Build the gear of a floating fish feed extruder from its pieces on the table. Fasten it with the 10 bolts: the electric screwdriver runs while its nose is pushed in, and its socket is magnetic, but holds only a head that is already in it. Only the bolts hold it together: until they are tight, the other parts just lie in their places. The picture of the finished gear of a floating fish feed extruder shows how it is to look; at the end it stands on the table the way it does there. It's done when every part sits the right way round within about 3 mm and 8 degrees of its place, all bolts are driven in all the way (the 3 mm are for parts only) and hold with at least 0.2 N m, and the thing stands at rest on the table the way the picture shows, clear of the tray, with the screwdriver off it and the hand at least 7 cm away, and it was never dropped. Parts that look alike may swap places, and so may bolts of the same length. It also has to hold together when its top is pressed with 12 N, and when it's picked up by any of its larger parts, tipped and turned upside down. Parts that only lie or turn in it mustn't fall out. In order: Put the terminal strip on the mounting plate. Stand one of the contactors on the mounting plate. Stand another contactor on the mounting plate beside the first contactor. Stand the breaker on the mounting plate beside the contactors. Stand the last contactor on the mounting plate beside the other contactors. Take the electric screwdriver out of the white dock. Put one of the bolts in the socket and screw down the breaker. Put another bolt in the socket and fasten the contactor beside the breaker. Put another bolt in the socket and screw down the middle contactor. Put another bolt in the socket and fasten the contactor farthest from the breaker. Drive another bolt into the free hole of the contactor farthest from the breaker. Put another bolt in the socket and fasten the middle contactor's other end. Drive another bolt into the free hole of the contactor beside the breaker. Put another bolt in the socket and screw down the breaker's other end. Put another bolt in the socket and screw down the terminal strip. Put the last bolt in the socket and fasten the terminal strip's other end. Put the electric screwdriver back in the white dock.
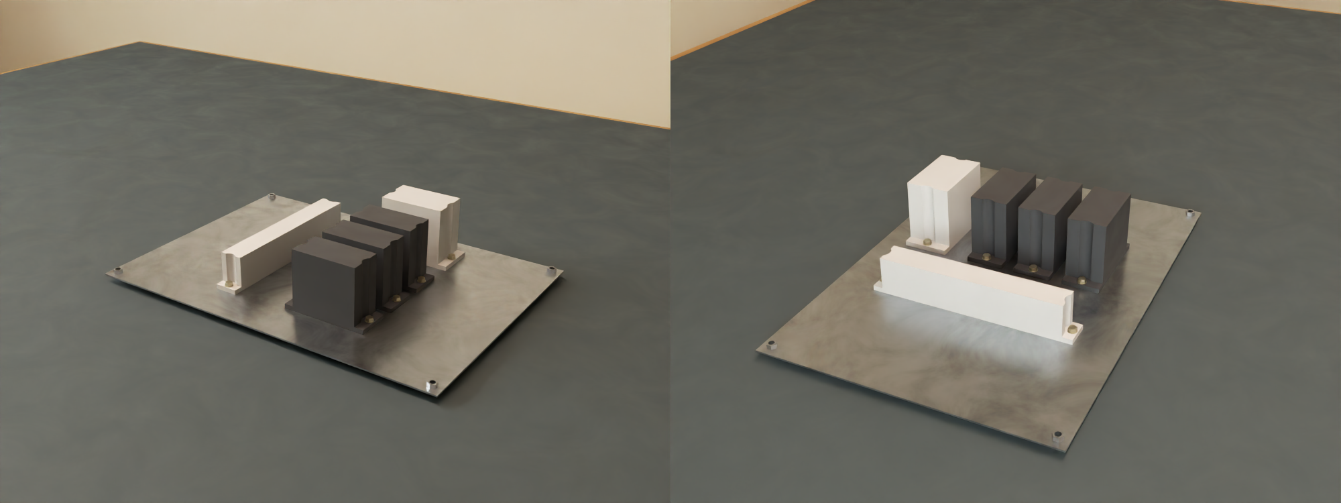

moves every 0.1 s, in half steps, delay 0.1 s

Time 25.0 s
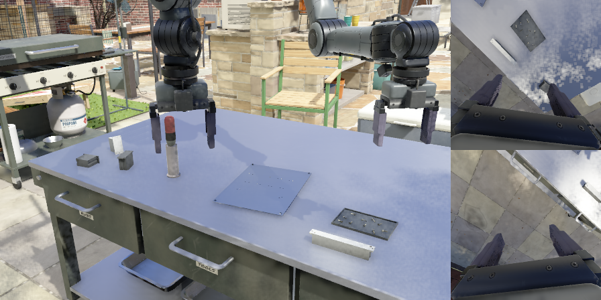C522 R478577445499600500598501519094e428481491 L592586463500600500600500496094e570539551

L481526501500560500500
L481526501500562500482
L482524499500562500500
L480524499500562500495
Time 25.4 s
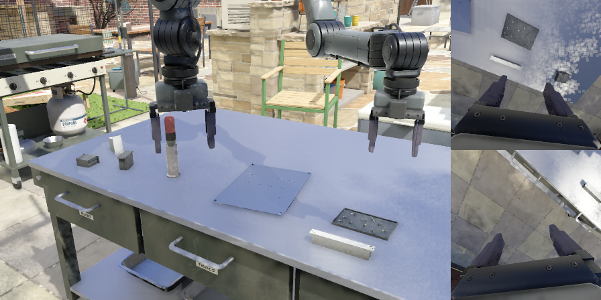C522 R478577445499600500598501519094e428481491 L587591463500600501587500450076e569539551

L480526499500562500500
L480526499500562500495
L480526497499562502500
L480526499499562502495
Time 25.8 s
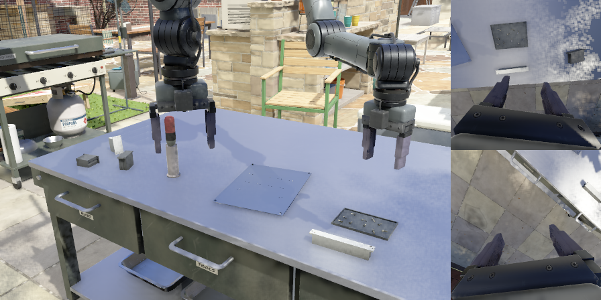C522 R478577445499600500598501519094e428481491 L583597463500600501553501415066e569539551

L482526499500562500500
L480526499500562500494
L480524499500562500500
L479524501500562500495
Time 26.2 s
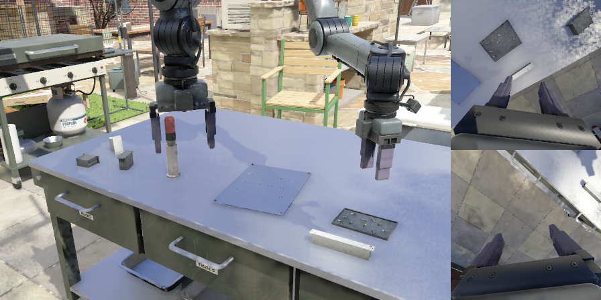C522 R478577445499600500598501519094e428481491 L578603463500600501507501400055e571537549

L477524500500562500500
L480524499499558502495
L482522497499556502500
L486518498500548500500
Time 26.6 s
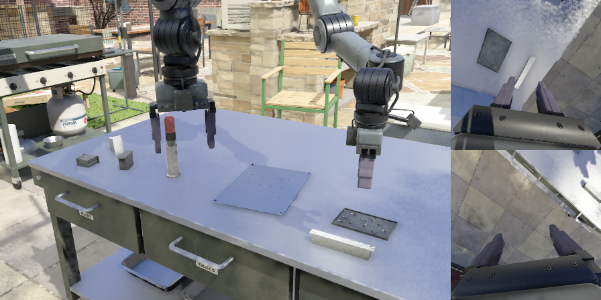C522 R478577445499600500598501519094e428481491 L574608463500600500461500408045e574534546

L490512497500534500500
L494506498500518500500
L498502499500506500500
L500502500500502500503
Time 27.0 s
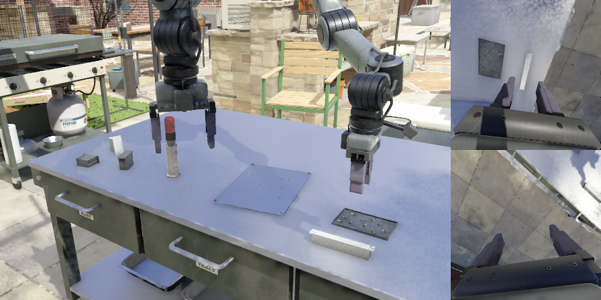C522 R478577445499600500598501519094e428481491 L572610463501600500446501416045e575533544

hold
hold
hold
L500500500500500500495
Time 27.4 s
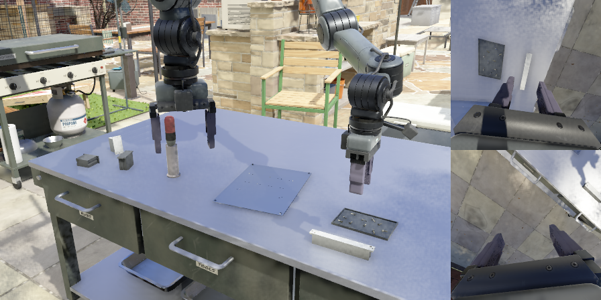C522 R478577445499600500598501519094e428481491 L572610463501600500445501416048e575532544

hold
hold
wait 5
R500502500
R500510500 L500510500e497514503
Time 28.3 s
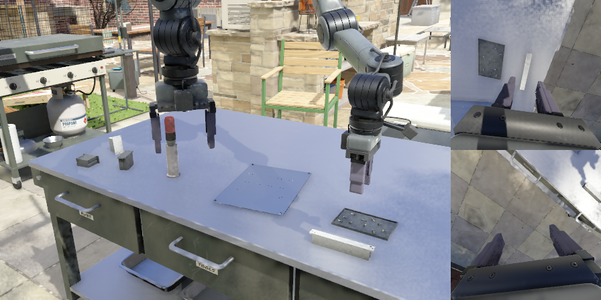C522 R478577445499600500598501519094e428481491 L572610463501600500445501416043e575532544

R500524500 L500524500e497530503
R499538502e500538500 L499538502e499542502
R500546500e500548500 L500546500e499550502
R500554500e500556500 L500556500e499558502
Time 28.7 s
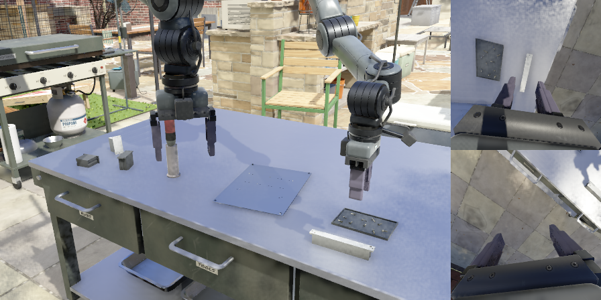C522 R478584445499600500598501519094e428489491 L572617463501600500445501416043e575541545

R500562500e500560500 L500562500e502564501
R500564500e498562499 L500562500e505568497
R500560500e497560497 L500558500e507572496
R500554500e497556497 L498554499e508574494
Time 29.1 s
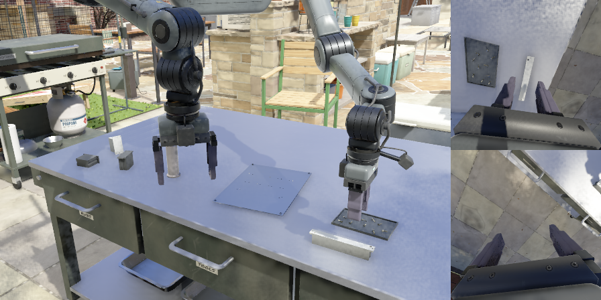C522 R477598445500600500598500519094e429502492 L572631463501600500445500416043e574552546

R501544498e495546495 L498546499e510570492
R501532498e495534495 L501534498e513558491
R501518498 L501520498e513544489
R500506500 L501506498e511526490
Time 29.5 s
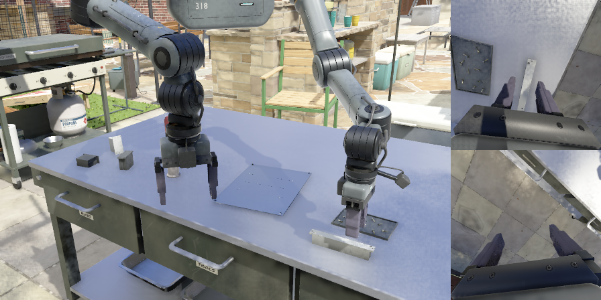C522 R477607445500600500598500519094e428511492 L572640463501600500445500416043e574561545

Re499494498
hold
hold
hold
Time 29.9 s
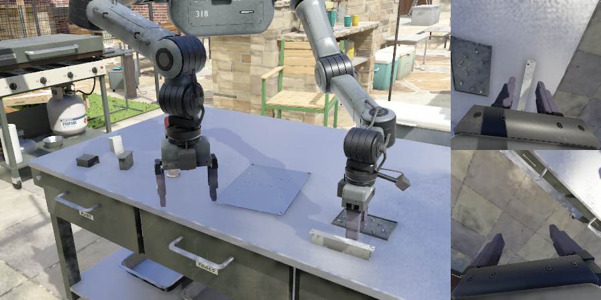C522 R478607445500600500598501519094e428510491 L572640462501600500445501416043e575562544

hold
hold
hold
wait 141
L499508498499500502500
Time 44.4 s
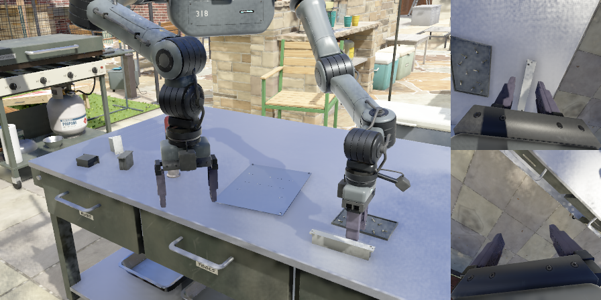C522 R477607445500600500598501519094e428510491 L572640463501600500445501416043e575562544

L499524496
L499538496
L497546497
L496540499498502501500
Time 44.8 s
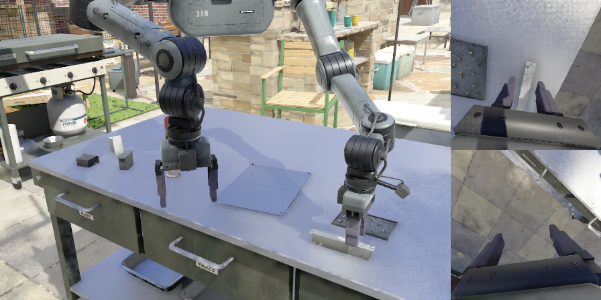C522 R478607445499600500598501519094e428510491 L572646462500600500445500416043e575559541

L498528501
L499516502500500500500
hold
hold
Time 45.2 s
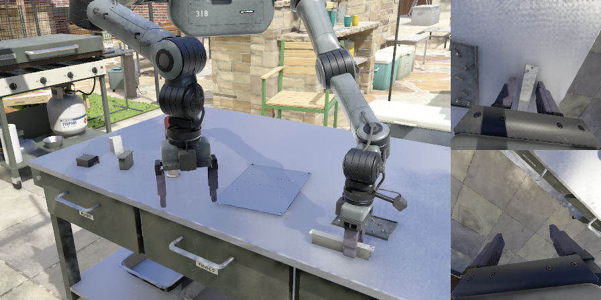C522 R478607445499600500598501519094e428510491 L572652462499600500445500417043e574558540

L500500500500500500464
hold
hold
hold
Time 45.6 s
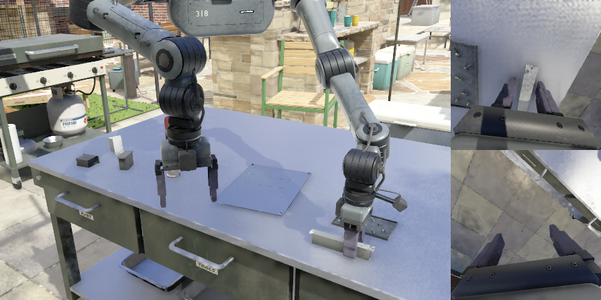C522 R477607445499600500598501519094e428510491 L572652462499600500445500417043e574558540

hold
hold
hold
hold
